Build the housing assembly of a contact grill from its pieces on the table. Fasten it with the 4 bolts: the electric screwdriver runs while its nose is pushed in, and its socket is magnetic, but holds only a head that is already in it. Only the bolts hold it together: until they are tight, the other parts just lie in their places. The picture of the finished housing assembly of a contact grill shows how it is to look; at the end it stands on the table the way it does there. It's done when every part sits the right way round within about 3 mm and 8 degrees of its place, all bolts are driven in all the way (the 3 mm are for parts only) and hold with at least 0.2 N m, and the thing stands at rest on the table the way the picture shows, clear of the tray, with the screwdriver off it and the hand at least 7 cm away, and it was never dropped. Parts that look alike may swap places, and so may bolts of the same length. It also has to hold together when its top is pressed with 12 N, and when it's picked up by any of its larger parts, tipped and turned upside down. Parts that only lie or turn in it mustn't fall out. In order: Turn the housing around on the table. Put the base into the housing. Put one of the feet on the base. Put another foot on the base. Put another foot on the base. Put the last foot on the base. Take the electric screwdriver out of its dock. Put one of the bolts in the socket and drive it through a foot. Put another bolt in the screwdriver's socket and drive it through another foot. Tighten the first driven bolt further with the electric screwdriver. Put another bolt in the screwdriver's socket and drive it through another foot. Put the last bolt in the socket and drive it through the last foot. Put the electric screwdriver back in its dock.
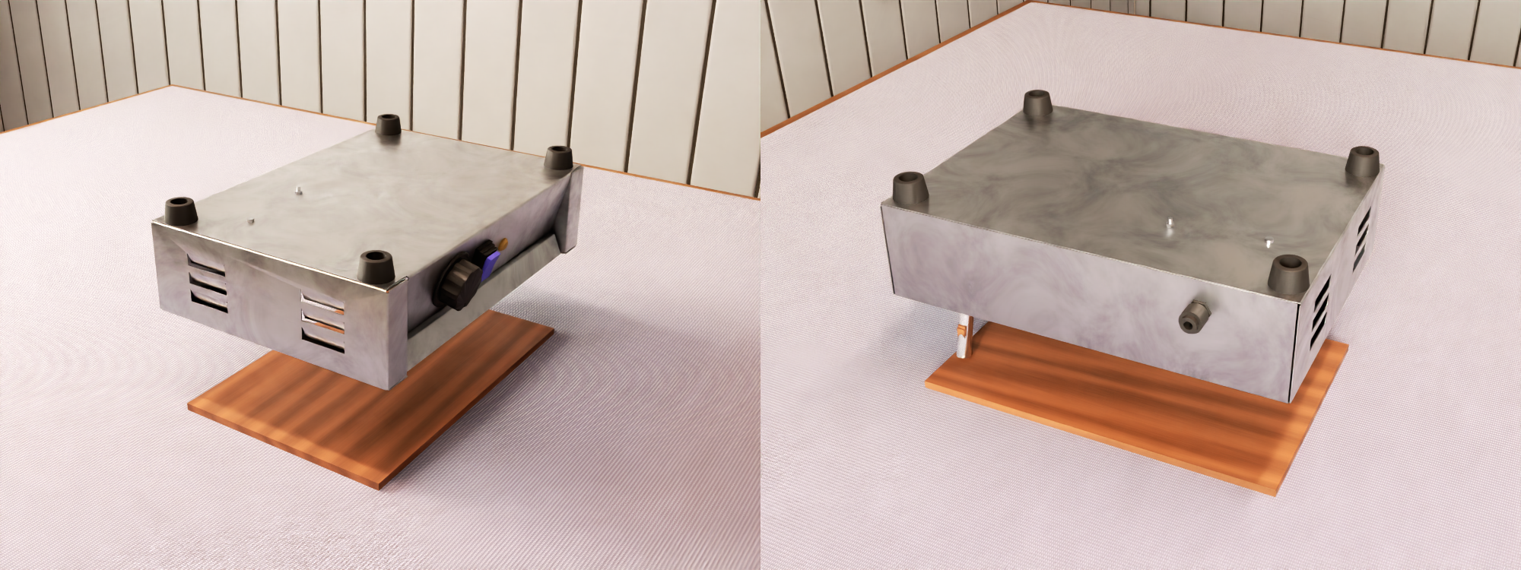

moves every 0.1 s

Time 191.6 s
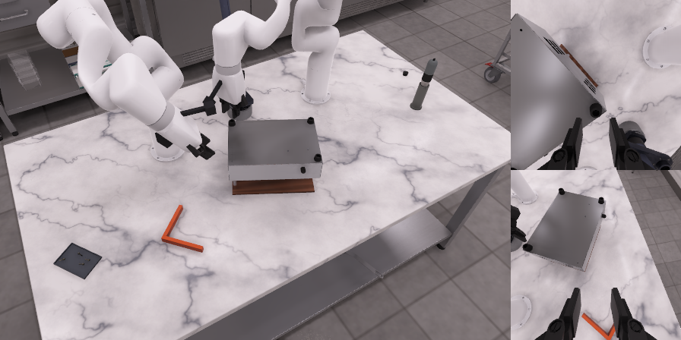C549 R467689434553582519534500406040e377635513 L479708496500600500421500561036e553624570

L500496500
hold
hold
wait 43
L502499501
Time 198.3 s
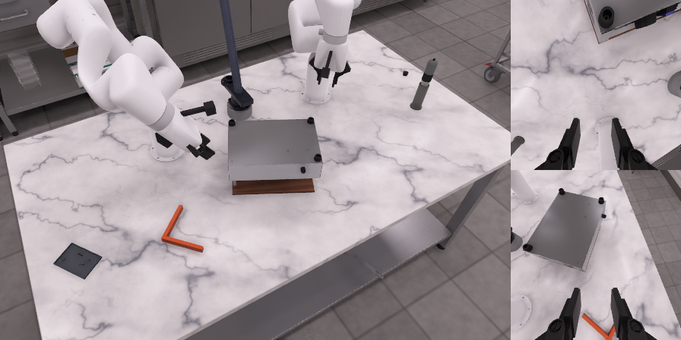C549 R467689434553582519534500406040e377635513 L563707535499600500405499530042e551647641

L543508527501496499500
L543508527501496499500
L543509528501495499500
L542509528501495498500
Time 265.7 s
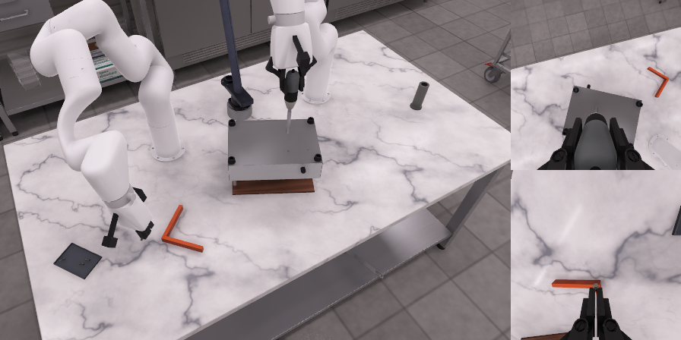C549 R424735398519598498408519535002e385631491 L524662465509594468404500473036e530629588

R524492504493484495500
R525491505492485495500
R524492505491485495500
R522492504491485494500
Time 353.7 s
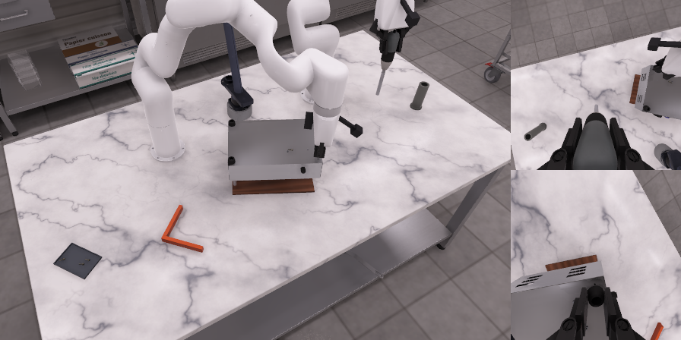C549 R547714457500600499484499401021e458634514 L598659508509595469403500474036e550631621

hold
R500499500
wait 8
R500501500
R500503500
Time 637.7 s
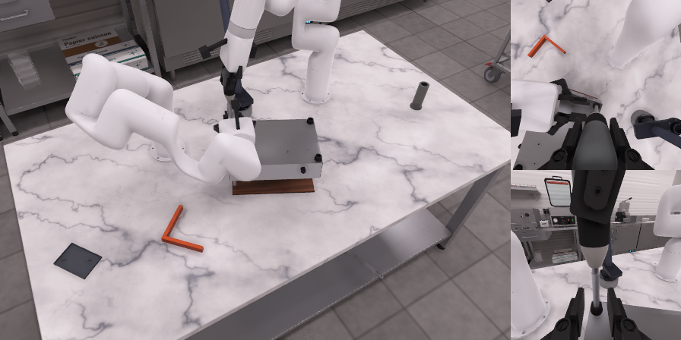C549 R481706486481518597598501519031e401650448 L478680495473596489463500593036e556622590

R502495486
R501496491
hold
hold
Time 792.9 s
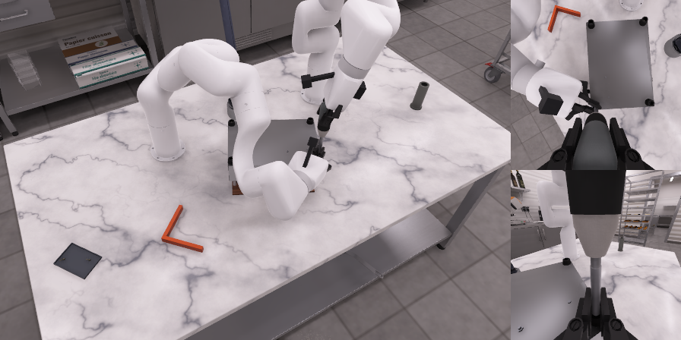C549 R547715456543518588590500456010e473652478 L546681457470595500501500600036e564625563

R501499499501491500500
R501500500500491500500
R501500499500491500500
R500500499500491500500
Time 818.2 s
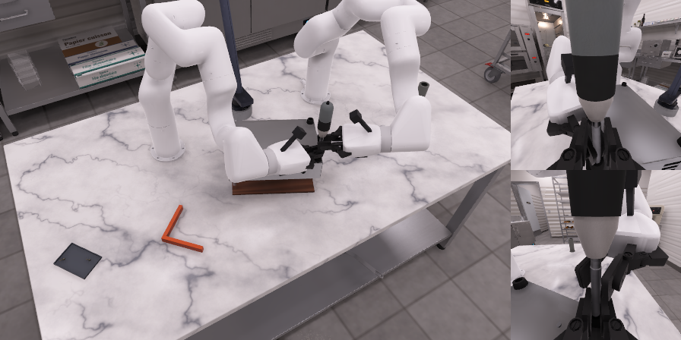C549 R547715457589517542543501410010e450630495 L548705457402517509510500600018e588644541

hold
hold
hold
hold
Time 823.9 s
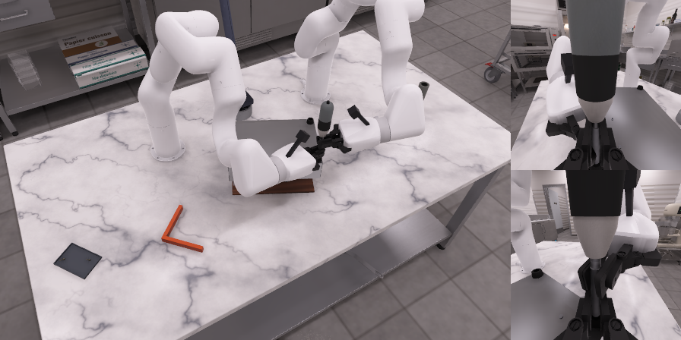C549 R547715457577518562563500422010e459635491 L548705457402516486486500599010e584636549

R501500500500489500500 L501500500500489500500
R501500500501489500500 L501499500500489499500
R501500500501488500500 L501499500500488499500
R500500500500488500500e515516490 L501499500500488500500
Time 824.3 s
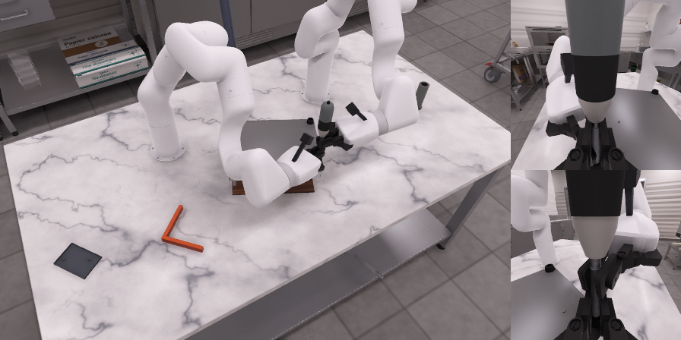C549 R547715456565517574575501434010e465641486 L548705457406517469469500595010e580631556

R500501500500489500500 L500499500500489500500
R499501500500489500500 L500499500499489500500
R499501500500488500500 L500499500499488500500
R500501500500488500500 L500499500500488500500
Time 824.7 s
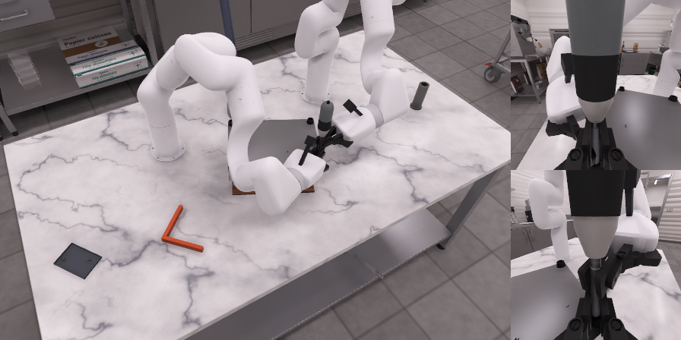C549 R547715456551517584586501448010e470648481 L548705457413517453453500588010e575627562

R500501500500489500500 L501499500500489500500
R500501500500489501500 L501499500500489500500
R500501500500488501500 L501499500500489499500
R500501500501490500500 L500499500500490499500
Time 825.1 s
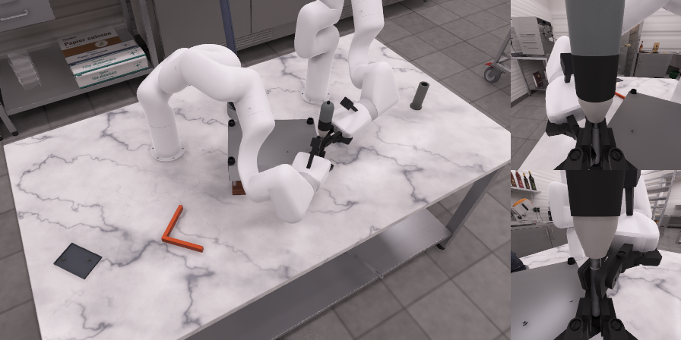C549 R547715456536518592593501463010e473655475 L548705457422517440439500579010e569624569

R500501500501495500500
L500499500499498500500
hold
hold
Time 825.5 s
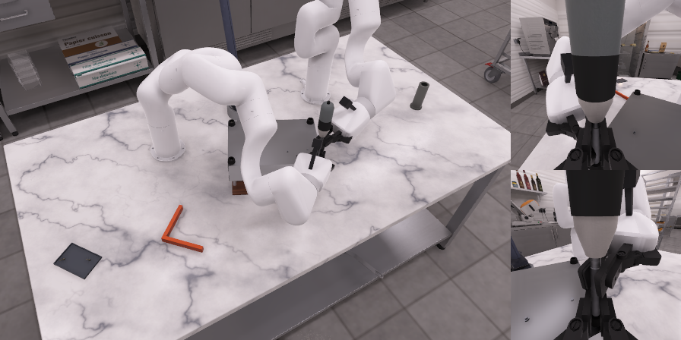C549 R547715456533517593594501466010e474657474 L548705457424517437436500577010e568624570

R500501500500500500500
hold
hold
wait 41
L500500499500500500514
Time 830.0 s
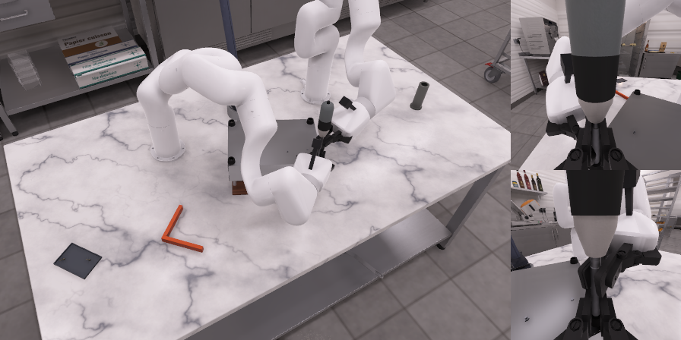C549 R547715456533517593594501466010e474657473 L548705457424517437436500577010e568624571

L500500499500500500509
hold
L500501501
L500501501500502500500
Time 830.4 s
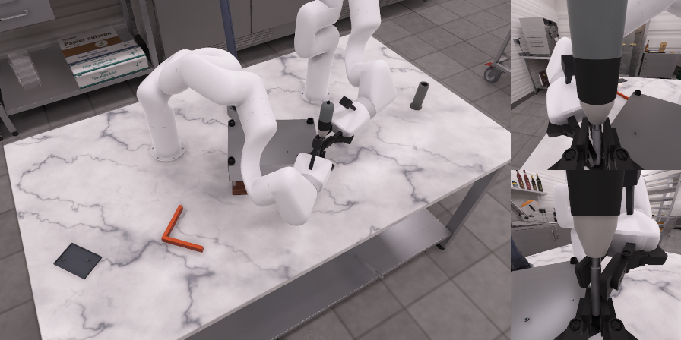C549 R547715456533517593594501466010e474657473 L548705457424517437436500577020e568624571

L500500500500508500500
L501500499500514500500
L501500499500517500500
L501501500500518500500
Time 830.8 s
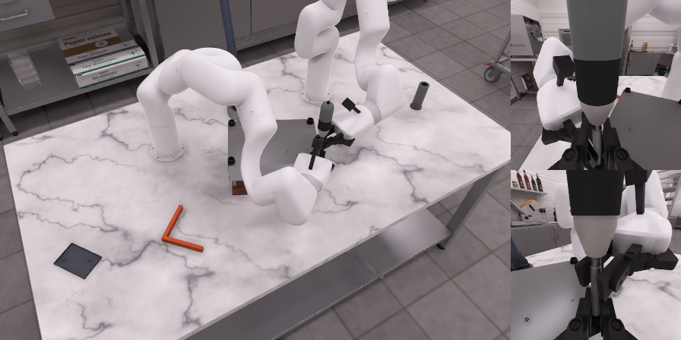C549 R547715456533517593594501466010e474657473 L548704457414517451450500587020e573626564

L500501501500518500500
L500500500500518500500
L500500500500518500500
L500501500500518501500
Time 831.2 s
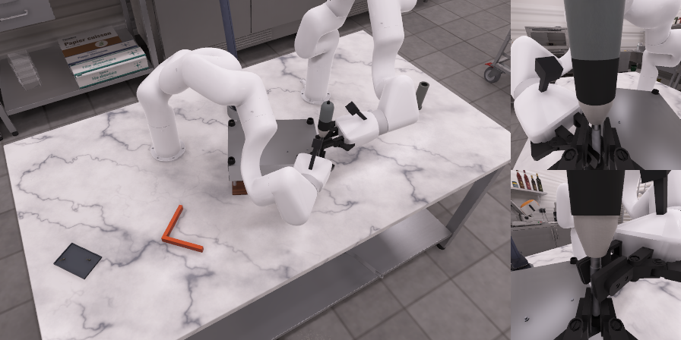C549 R547715456533517593594501466010e474657473 L548705457405517475474500597020e580631555

L500500499500518501500
L499500499500518500500
L499499500500518500500
L499500500500517500500
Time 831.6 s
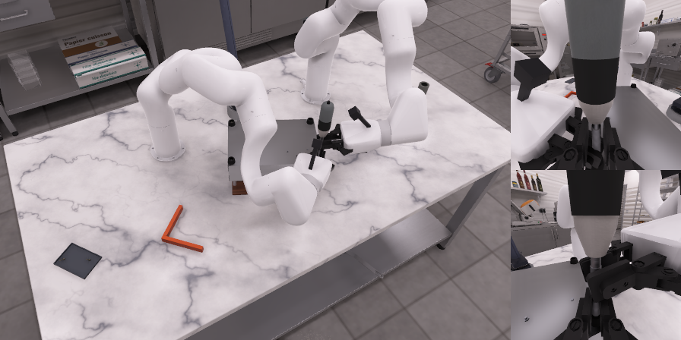C549 R547715456533517593594501466010e474657473 L548705457401517500500500600020e586639545

L500499500500510500500
L500499500
hold
hold
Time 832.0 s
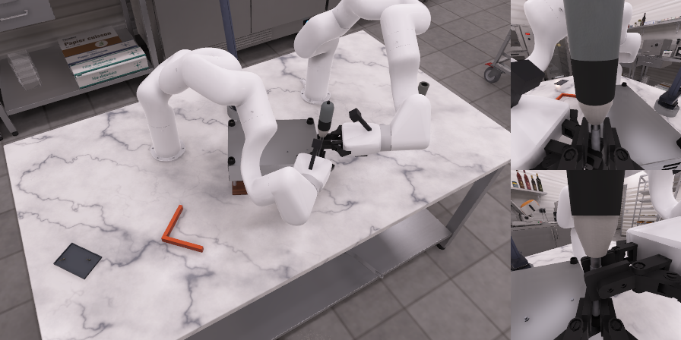C549 R547715456533517593594501466010e474657473 L548704457402517509509500600020e588643541

hold
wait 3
L500500500500500500481
hold
hold
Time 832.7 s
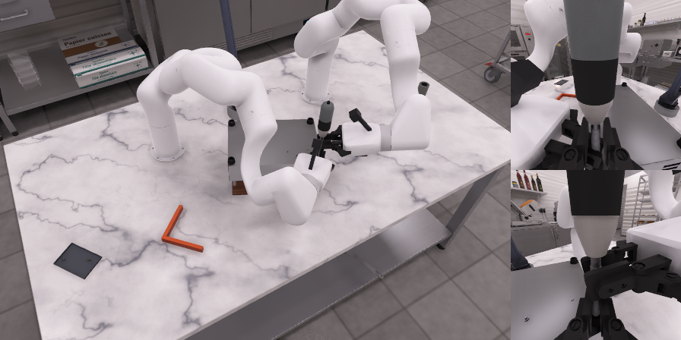C549 R547715456533517593594501466010e474657473 L548704457402517509509500600019e588643541

hold
hold
hold
hold
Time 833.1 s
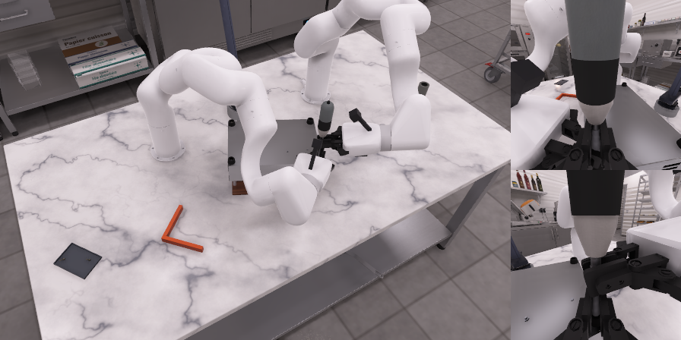C549 R547715456533517593594501466010e474657473 L548704457402517509509500600011e588643541

hold
hold
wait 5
R500501500500500500515
R500501500500500500509
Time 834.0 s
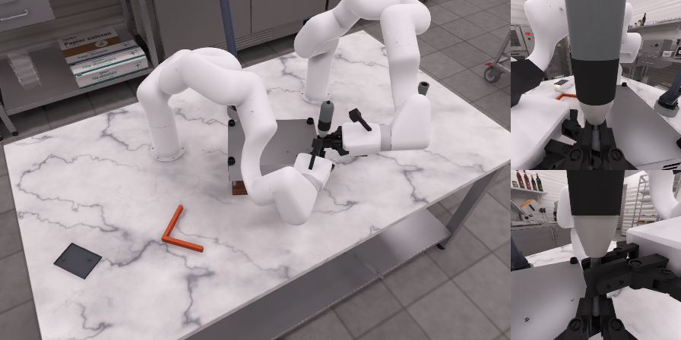C549 R547715456533517593594501466012e474657473 L548704457402517509509500600010e588643541

hold
hold
R500498500500502500500
R500499500500508500500
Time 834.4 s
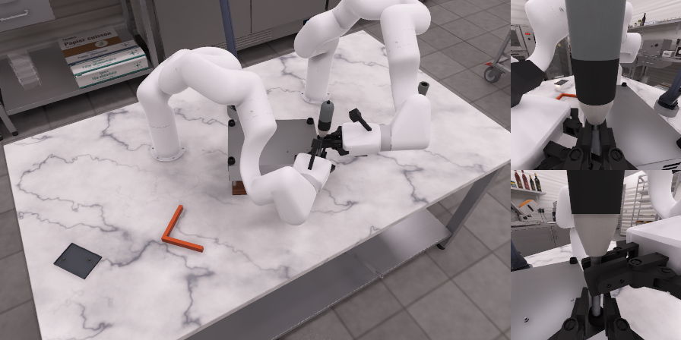C549 R547715456536517592593501464019e474657474 L548704457402517509509500600010e588643541

R500499500500514500500e494480517
R500500500500517500500
R500499500500517500500
R499499500500518501500
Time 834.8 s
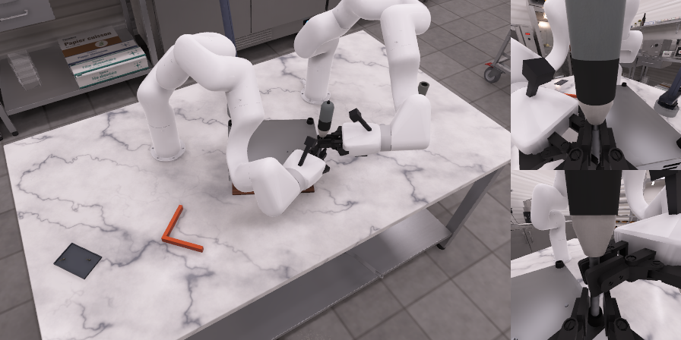C549 R547715456557517580581501442019e470647481 L548704457402517509509500600010e588643541

R500499501500518500500
R500499501499517500500
R499501501499518501500
R500499500499518500500
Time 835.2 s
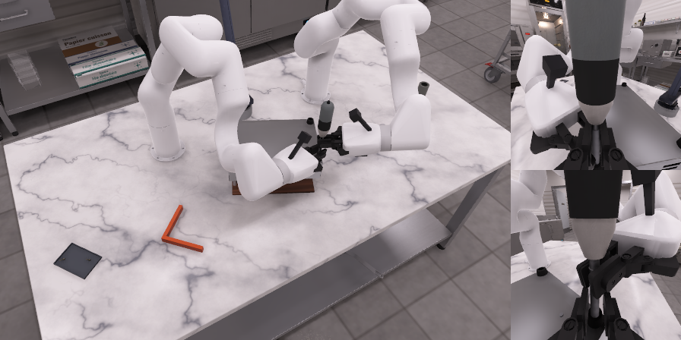C549 R547714456576517562563501423019e461637489 L548704457402517509509500600010e588643541

R500501501500517500500
R500500501500517500500e478484516
R499500500500516500500
R499500500500510500500
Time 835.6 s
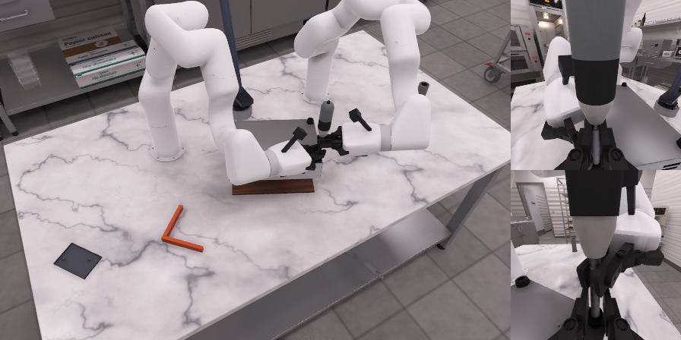C549 R547715457588517544544501410019e452631495 L548704457402517509509500600010e588643541

R500500500
hold
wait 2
R500500500500500500481
hold
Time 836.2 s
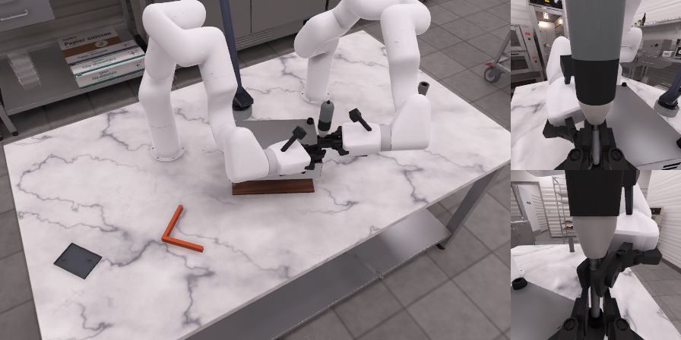C549 R547715457589517542543501410019e451630495 L548704457402517509509500600010e588643541

hold
hold
hold
hold
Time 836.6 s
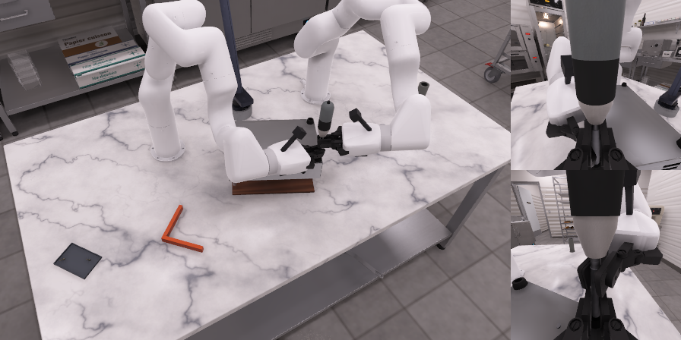C549 R547715457589517542543501410010e451630495 L548704457402517509509500600010e588643541

hold
hold
hold
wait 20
R500500499500494500500 L500500500500494500500
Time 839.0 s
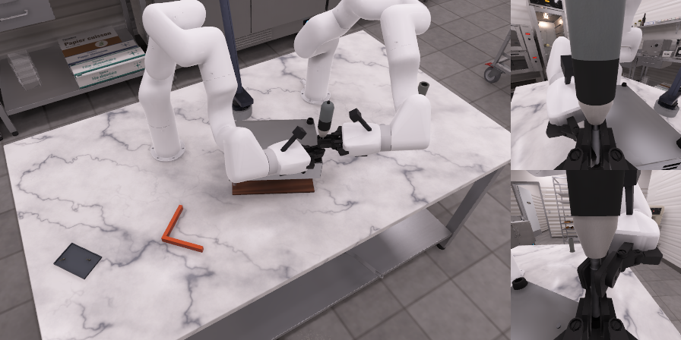C549 R547715457589517543544501410010e451630495 L548704457402517508508500600010e588643541

R501500499500487500500 L500500500500487500500
R501500499500483500500 L501500500500483500500
R501501500499483500500 L500500500500482500500
R501501499500483500500 L501500500500482500500
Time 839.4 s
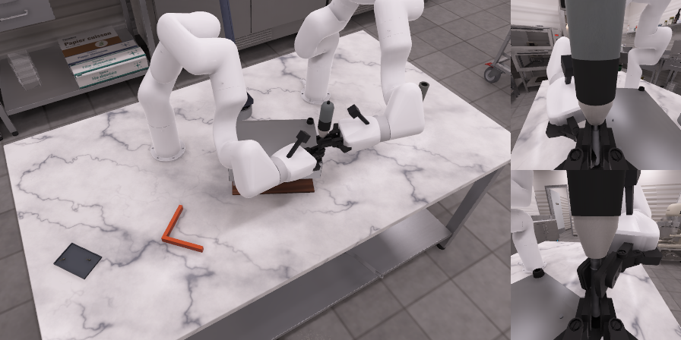C549 R547715457575517564564501424010e460636490 L548704457403517483483500599010e584635550

R501501499500482500500 L501500500499483500500
R500501499500482500500 L501500500500483499500
R500501499500483500500 L501500500500483499500
R500501500500484500500e517523484 L501500500499483500500
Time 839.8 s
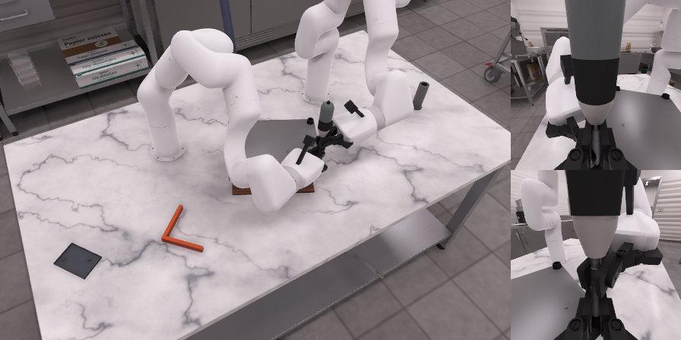C549 R547715456555517581583501444010e468645482 L548705457411517459458499591010e577628560

R501501500500483500500 L501500500499483500500
R501500500500483500500 L501500500500483499500
R501500500500483500500 L501501501500483499500
R501500500500489500500 L501501501500489499500
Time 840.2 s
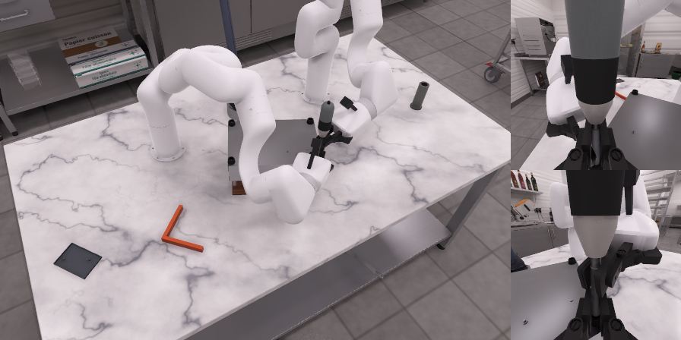C549 R547715456536517592593501463010e474656475 L548705457422517440439500579010e569624569

hold
hold
hold
hold
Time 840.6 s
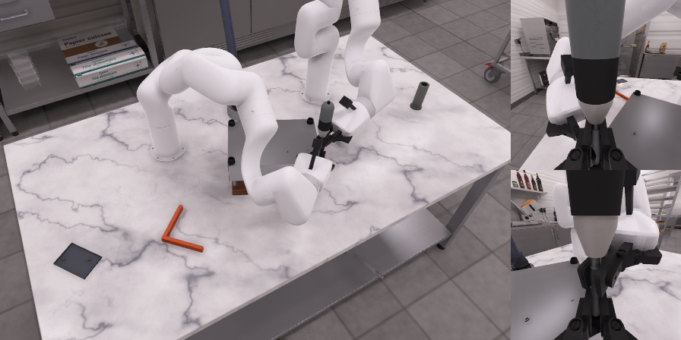C549 R547715456533517593594501466010e474657474 L548705457424517437436500577010e568624571

hold
hold
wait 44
R500499500
L501500501
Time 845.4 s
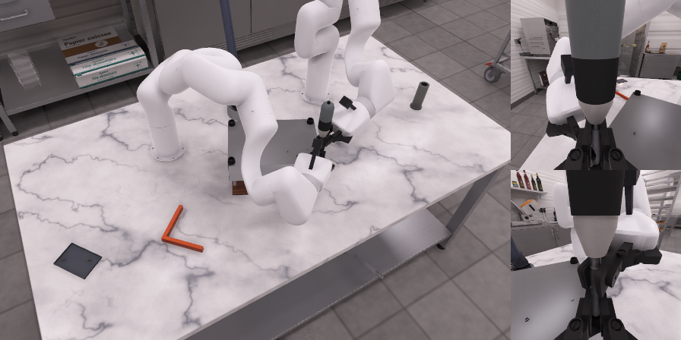C549 R547715456533517593594501466010e474657474 L548705457424517437436500577010e568624571

R500498500 L501499501
hold
R500497500 L500498500
hold
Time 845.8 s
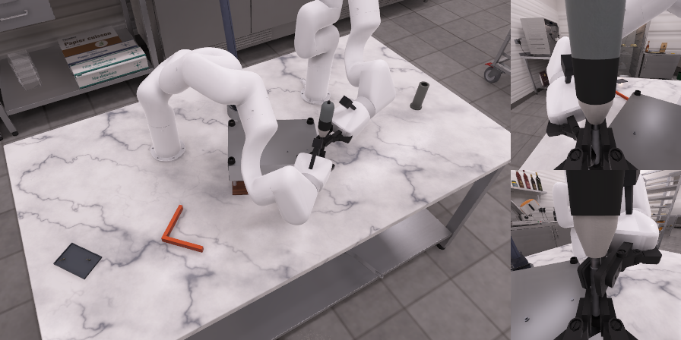C549 R547715456533518593594501466010e474657474 L548705457424517437436499577010e568624571

R500496500
L500498500
R500497500 L500499500
R499497500 L500499500
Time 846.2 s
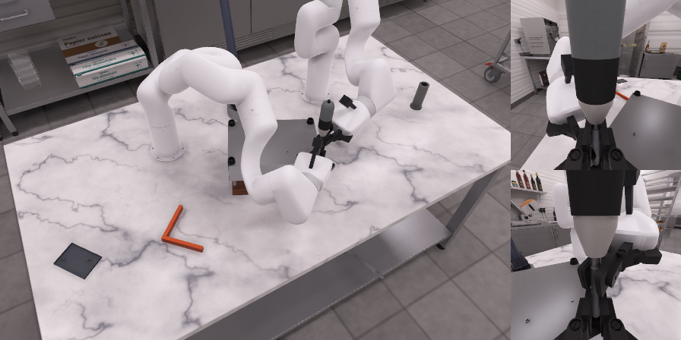C549 R547714456533518593594501466010e474657474 L548704457424517437436500577010e567624571

L500499500
hold
hold
hold
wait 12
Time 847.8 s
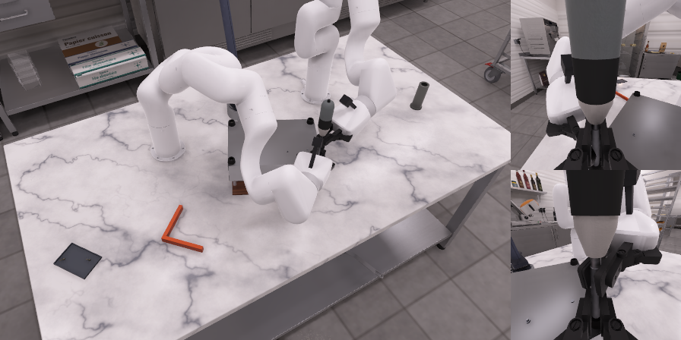C549 R547713456533518593594501466010e474657474 L548703457424517437436500577010e567623572

R500499500500503500500 L501500499500503500500
R500499500500509500500 L501500499499509500500
R500499500500515500500 L501499499499515500500
R500500500501517500500e490477520 L500499499499517500500
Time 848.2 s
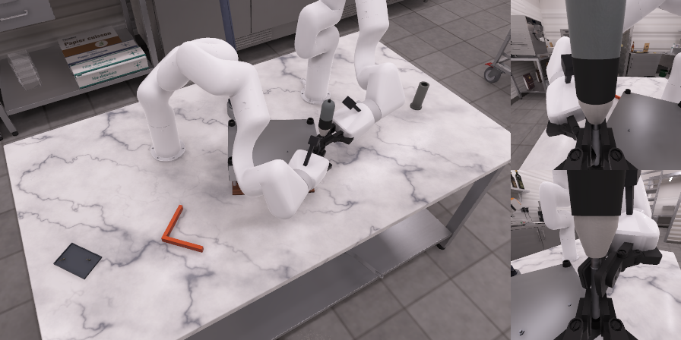C549 R547713456548518586587501451010e471651478 L548703457415517450450499586010e571625567

R499500500500517500500 L500499499499517500500
R500500500500517500500 L500499499499517500500
R500500500500517500500 L501499499499517500500
R500500500500517500500 L500499499499517500500
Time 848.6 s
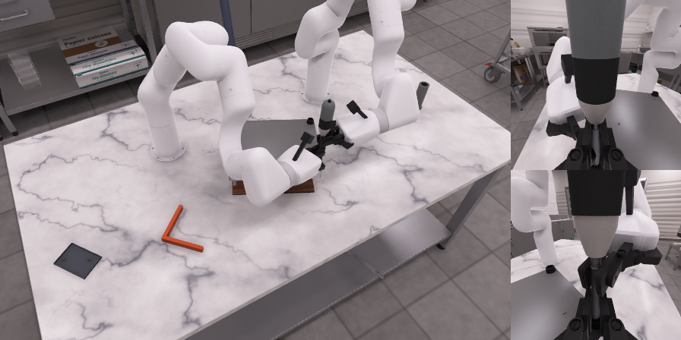C549 R547713456568518571572501431010e465641486 L548703457405517474473499596010e579630557

R500500500500514500500 L500499499499515499500
R500500500500508499500
hold
R500500500500500500500
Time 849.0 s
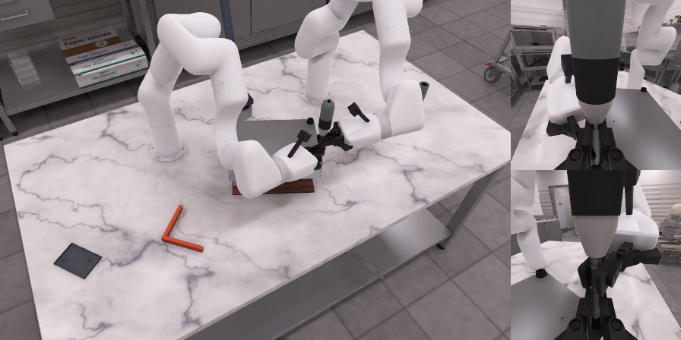C549 R547713456575517563564501423010e460636490 L548703457403517483483500599010e583634552

L501499499
hold
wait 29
L501499499500500500515
L501499499500500500509
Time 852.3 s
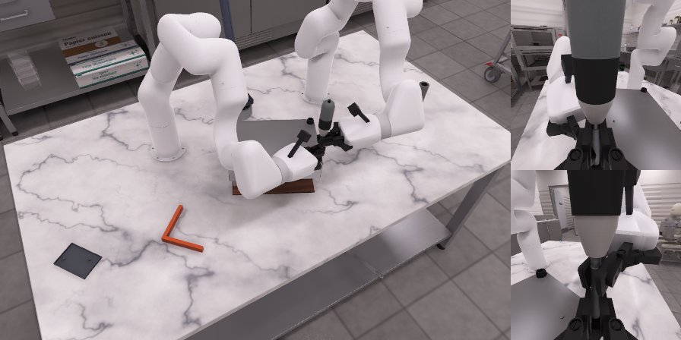C549 R547713456575518564564501424010e460636490 L548703457403517483483499599011e583634552

hold
hold
L499500501500498500500
L499500501500491500500
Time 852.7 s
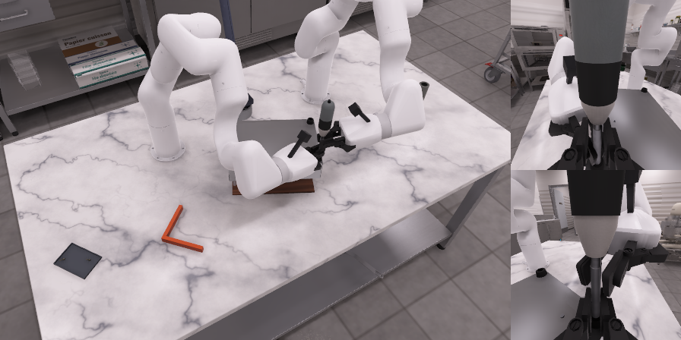C549 R547714456575518564565501424010e460636490 L549703457403517482482500598019e583633552

L500499500499485500500
L500499501500482500500
L499500502500482500500
L498501501500482500500
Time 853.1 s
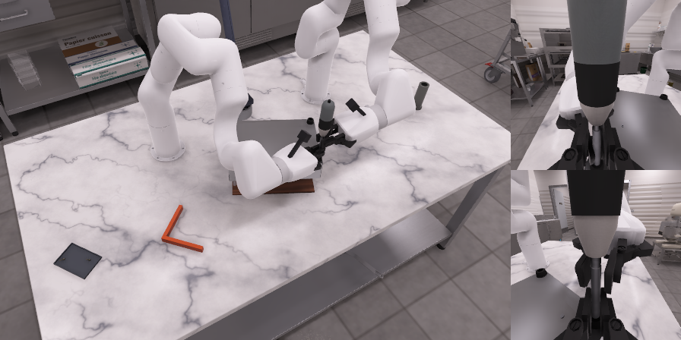C549 R547714456575518564565501424010e460636490 L548703457410517459459500591020e576627562

L499501501500482500500
L498500501500482500500
L499500501500485500500
hold
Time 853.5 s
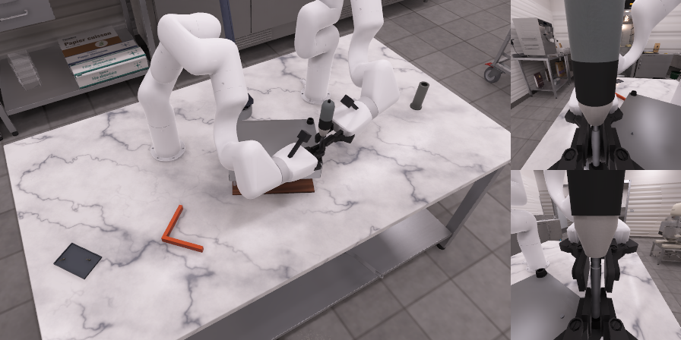C549 R547714456575518564565501424010e460636490 L548703457423517439438500578020e568624571

hold
R500499499 L500500500
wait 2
R500499500
hold
L500500500500499500481
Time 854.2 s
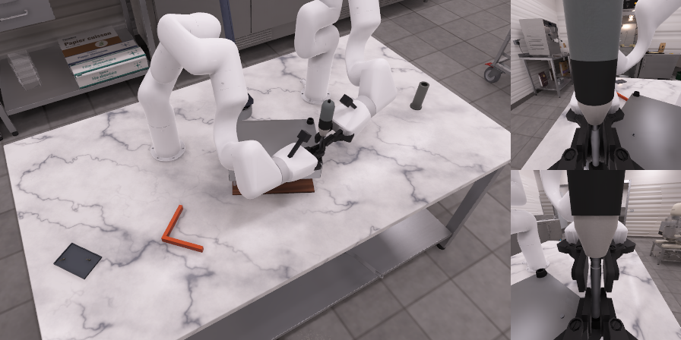C549 R547714456575518564565501424010e460636490 L548703457424517437437500577020e567624571

hold
hold
hold
hold
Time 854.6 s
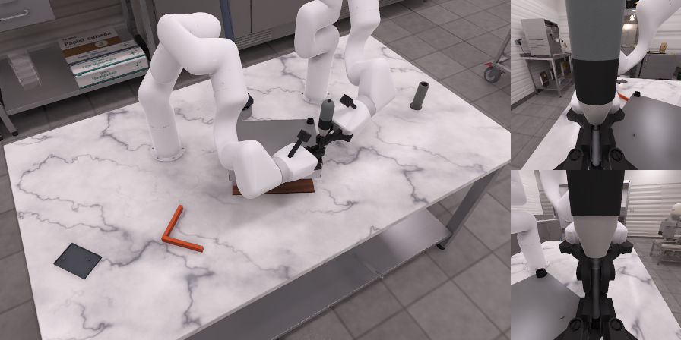C549 R547713456575518564565500424010e460636490 L548703457424517437436500577010e567623572

hold
hold
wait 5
R500500500501500500500
R500500500502500501500 L500500500499501498500
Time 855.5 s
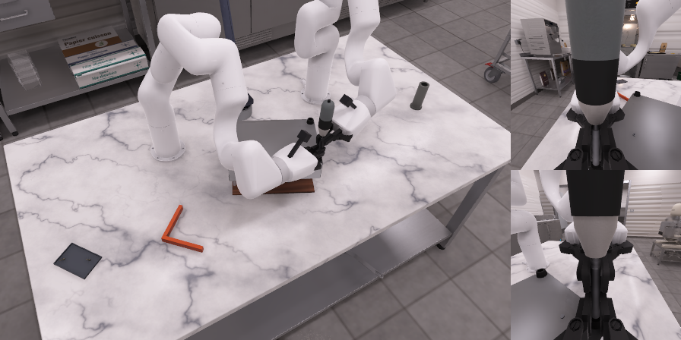C549 R547714456575518564565501424010e460636490 L548703457424517437436500577010e567623572

R500500500503501502500 L500499500497501497500
hold
hold
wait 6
R500500500504500503500 L500500500497501498500
